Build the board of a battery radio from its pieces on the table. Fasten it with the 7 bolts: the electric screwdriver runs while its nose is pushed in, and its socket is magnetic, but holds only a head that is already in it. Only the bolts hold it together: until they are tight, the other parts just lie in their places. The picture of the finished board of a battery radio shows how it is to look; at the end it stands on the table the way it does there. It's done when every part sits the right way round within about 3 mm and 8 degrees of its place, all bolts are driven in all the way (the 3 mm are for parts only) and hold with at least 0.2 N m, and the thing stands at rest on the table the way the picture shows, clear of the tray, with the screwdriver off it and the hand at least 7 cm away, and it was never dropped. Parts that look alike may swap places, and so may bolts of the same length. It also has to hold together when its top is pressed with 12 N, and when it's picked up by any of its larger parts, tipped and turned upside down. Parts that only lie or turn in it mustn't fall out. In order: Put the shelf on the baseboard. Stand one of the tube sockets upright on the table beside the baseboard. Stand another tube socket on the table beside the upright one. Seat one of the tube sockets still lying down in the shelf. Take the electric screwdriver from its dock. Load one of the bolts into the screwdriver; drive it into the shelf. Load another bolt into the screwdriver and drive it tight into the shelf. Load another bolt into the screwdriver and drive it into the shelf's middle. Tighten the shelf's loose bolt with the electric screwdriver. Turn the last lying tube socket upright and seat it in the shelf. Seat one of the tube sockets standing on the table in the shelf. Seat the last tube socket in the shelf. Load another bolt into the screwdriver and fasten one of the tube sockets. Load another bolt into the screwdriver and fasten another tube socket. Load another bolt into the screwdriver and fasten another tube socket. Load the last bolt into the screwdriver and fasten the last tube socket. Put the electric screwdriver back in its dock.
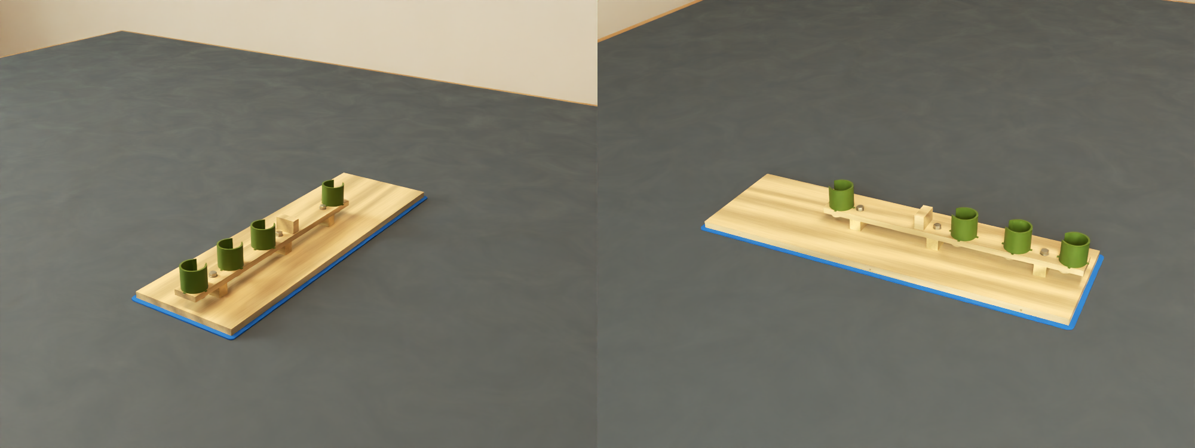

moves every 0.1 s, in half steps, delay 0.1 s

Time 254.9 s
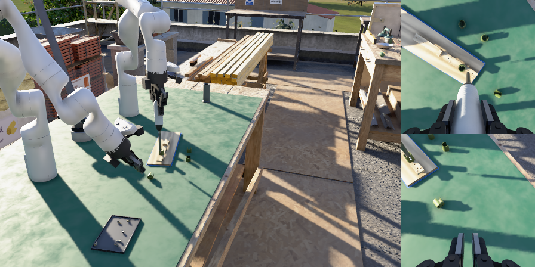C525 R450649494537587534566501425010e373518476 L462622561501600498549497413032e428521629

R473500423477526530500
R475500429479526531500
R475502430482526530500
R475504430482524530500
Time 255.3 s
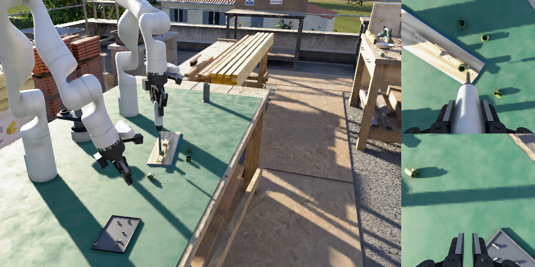C525 R444649479523596515550501413010e381511491 L462623561501600498549497413032e428521628

R475506430483524532500
R473510428484526535500
R470516425485528537500
R469528422487530540500
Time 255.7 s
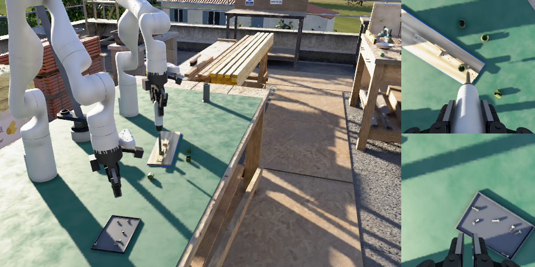C525 R438651463501600502531501405010e394514495 L462623561501600498549497413032e428521629

R472540419489532545500
R472552425492530544500
R478558440494526538500
R484556459495518528500
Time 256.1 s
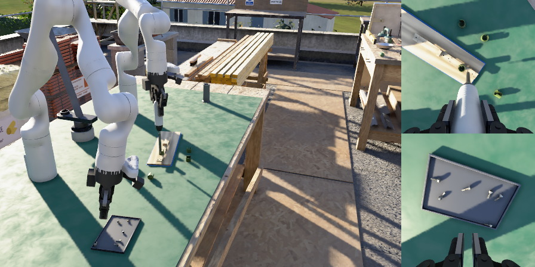C525 R432659448474596499509502400010e414528489 L462623561501600498549497413032e428521629

R491550476498510518500
R496538488499506510500
R497528497
R500516500
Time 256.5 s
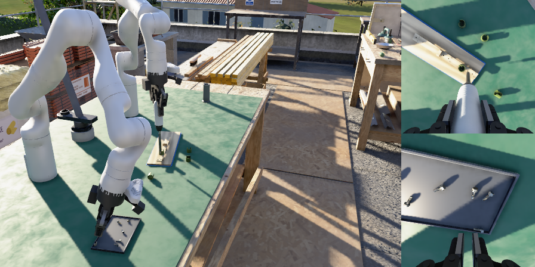C525 R431668444465594500503502400010e422537485 L462623561501600498549497413032e428521629

R500506500
hold
hold
hold
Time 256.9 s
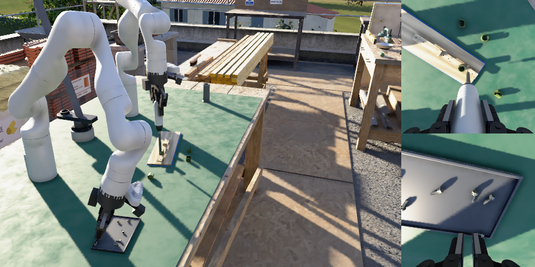C525 R431668444465594500503501400010e422537485 L462623561501600498549497413032e428521629

hold
hold
hold
hold
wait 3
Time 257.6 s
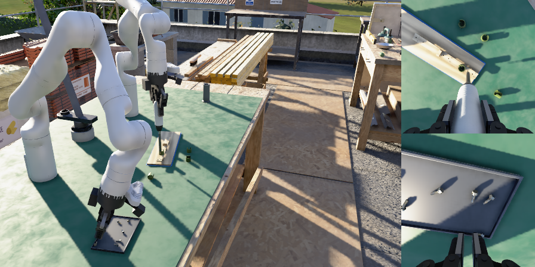C525 R431668444465594500503501400010e422537485 L462623561501600498549497413032e428521629

hold
hold
hold
hold
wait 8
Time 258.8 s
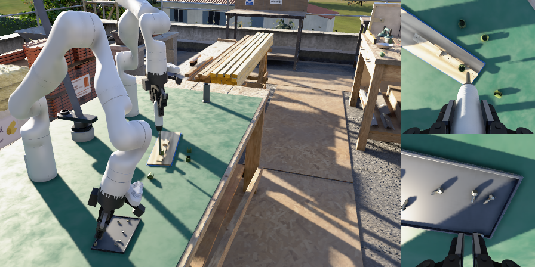C525 R431668444465594500503501400010e422537485 L462623561501600498549497413032e428521629

hold
hold
hold
hold
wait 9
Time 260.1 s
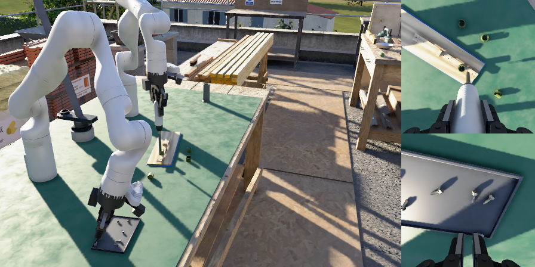C525 R431668444465594500503501400010e422537485 L462623561501600498549497413032e428521629

hold
hold
hold
hold
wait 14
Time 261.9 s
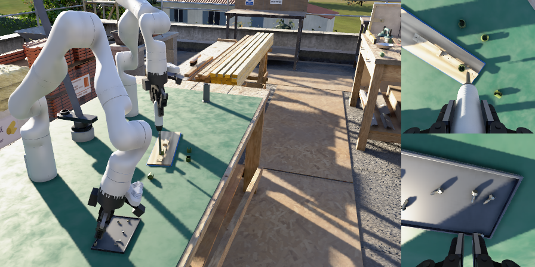C525 R431668444465594500503501400010e422537485 L462623561501600498549497413032e428521629

hold
hold
hold
hold
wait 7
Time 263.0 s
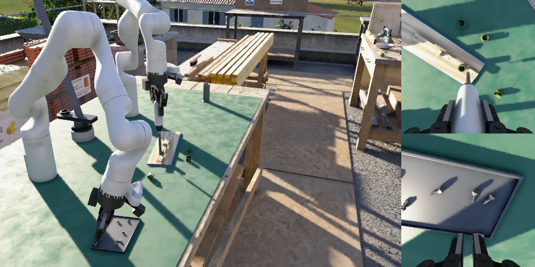C525 R431668444465594500503501400010e422537485 L462623561501600498549497413032e428521629

hold
hold
hold
hold
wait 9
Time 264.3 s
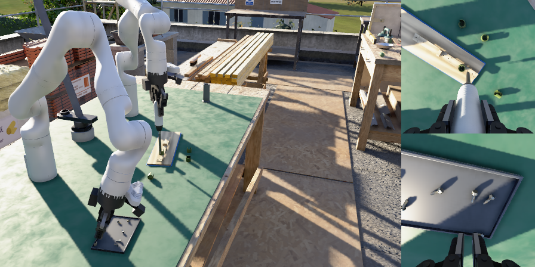C525 R431668444465594500503501400010e422537485 L462623561501600498549497413032e428521629

hold
hold
hold
hold
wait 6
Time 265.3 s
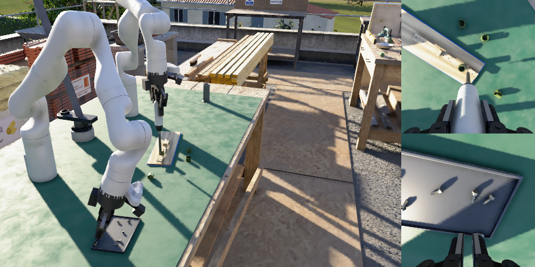C525 R431668444465594500503501400010e422537485 L462623561501600498549497413032e428521629

hold
hold
hold
hold
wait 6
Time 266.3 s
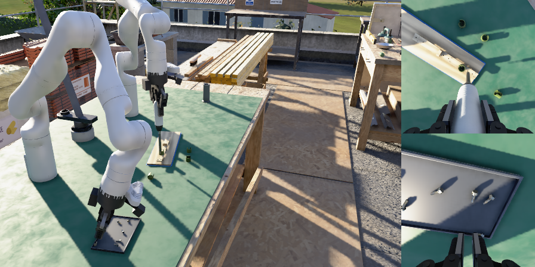C525 R431668444465594500503501400010e422537485 L462623561501600498549497413032e428521629

hold
hold
hold
hold
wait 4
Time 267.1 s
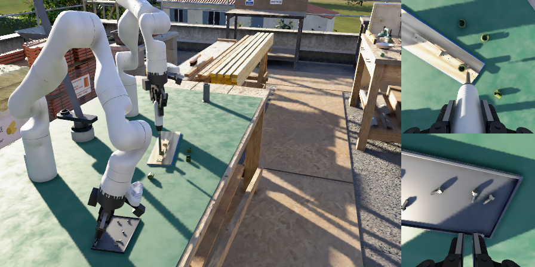C525 R431668444465594500503501400010e422537485 L462623561501600498549497413032e428521629

hold
hold
hold
hold
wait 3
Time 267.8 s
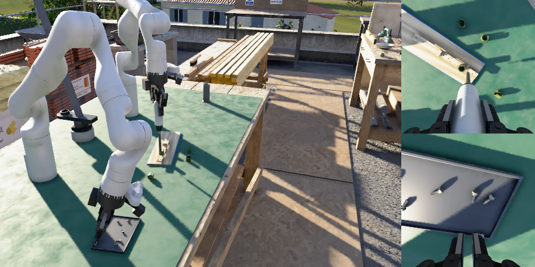C525 R431668444465594500503501400010e422537485 L462623561501600498549497413032e428521629

hold
hold
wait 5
L500500500
L500502500
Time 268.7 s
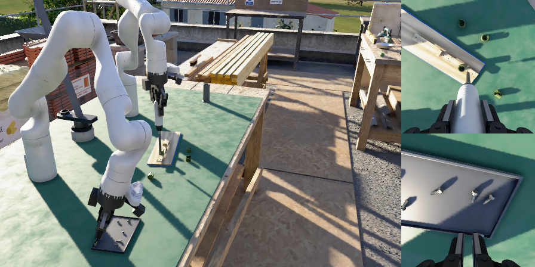C525 R431668444465594500503501400010e422537485 L462623561501600498549497413032e428521629

L500506500
L502506501
L502506501
L500506500
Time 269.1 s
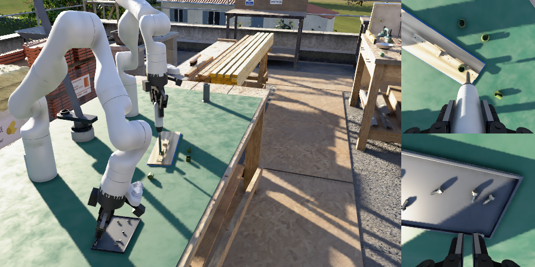C525 R431668444465594500503501400010e422537485 L462624561501600498549497413032e428521628

L500508500
L498510499
L500510500
hold
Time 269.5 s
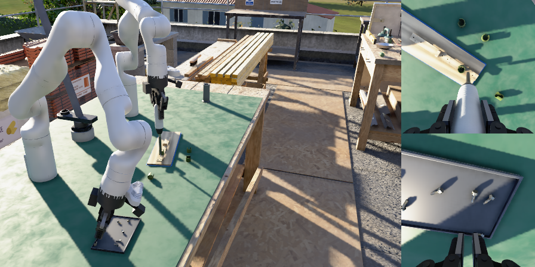C525 R431668444465594500503501400010e422537485 L462626561501600498549498413032e428521628

hold
L500498500
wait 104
L500500500
L503502499
hold
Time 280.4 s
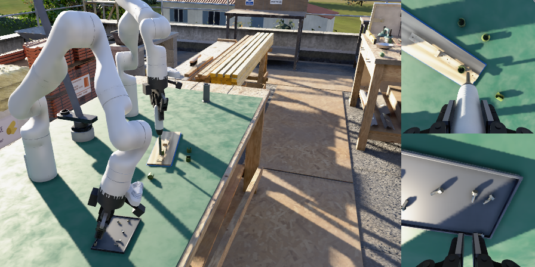C525 R431668444465594500503501400010e422537485 L462627561501600498549497413032e428522627

L500502500
L500502500
L500504500
hold
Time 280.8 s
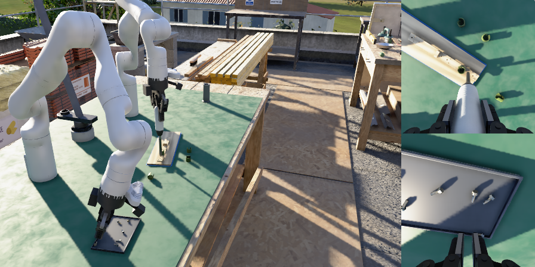C525 R431668444465594500503501400010e422537485 L463628561501600498549497413032e428522627

L500502500
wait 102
L500504500
L500506500
hold
L500506500
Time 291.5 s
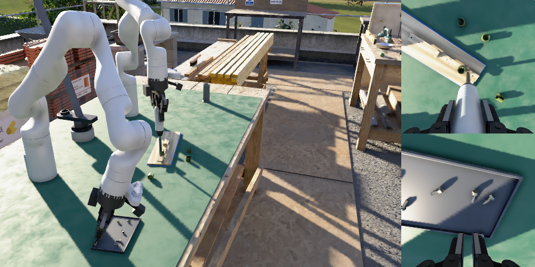C525 R431668444465594500503501400010e422537485 L463628561501600498549498413032e428522627

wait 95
L500508500
L500510500
L500510500
hold
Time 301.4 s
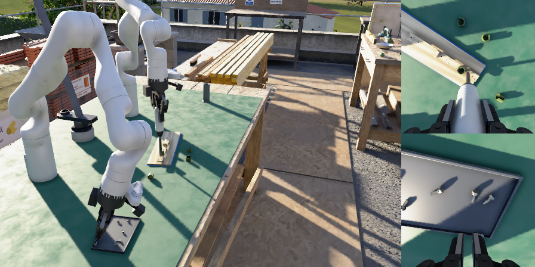C525 R431668444465594500503501400010e422537485 L463628561501600498549498413032e428522627

hold
hold
hold
hold
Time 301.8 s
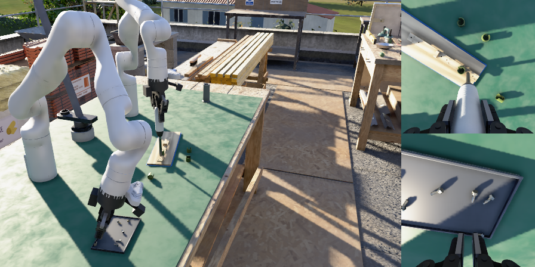C525 R431668444465594500503501400010e422537485 L463629561501600498549498413032e428522627

L500508500
hold
hold
hold
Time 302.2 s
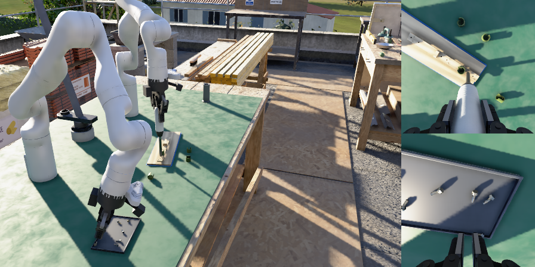C525 R431668444465594500503501400010e422537485 L463629561501600498549498413032e428522627

hold
hold
hold
hold
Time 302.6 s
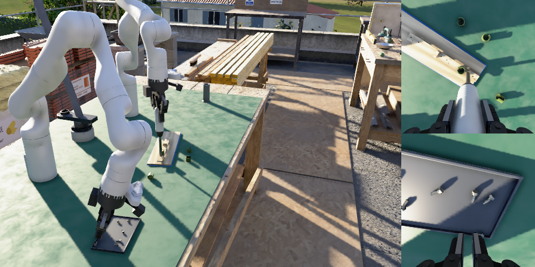C525 R431668444465594500503501400010e422537485 L463629561501600498549498413032e428522627

hold
hold
hold
hold
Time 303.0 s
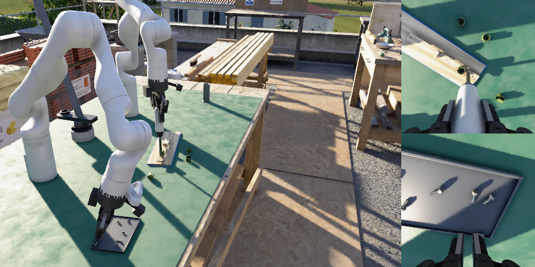C525 R431668444465594500503501400010e422537485 L463629561501600498549498413032e428522627

hold
hold
hold
hold
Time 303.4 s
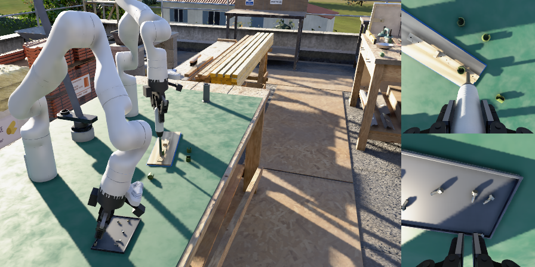C525 R431668444465594500503501400010e422537485 L463629561501600498549498413032e428522627

hold
hold
hold
hold
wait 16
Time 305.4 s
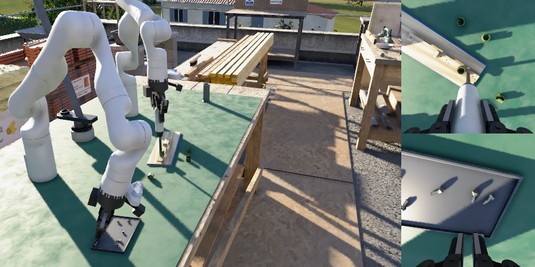C525 R431668444465594500503501400010e422537485 L463629561501600498549498413032e428522627

hold
hold
hold
hold
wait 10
